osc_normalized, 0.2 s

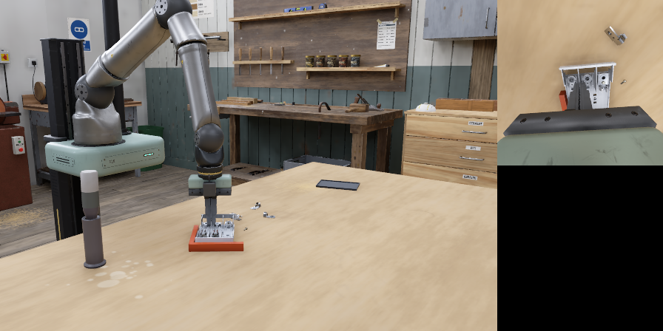R 496 37 31, 0 0 -100, 77 64 0, 1. Base. Camera 1290 -777 430, -62 76 -22, 78 63 0

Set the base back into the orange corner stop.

[-0.006, -0.016, -0.003, 0.000, 0.000, 0.000, 1.00, 0.000, 0.000, 0.000]
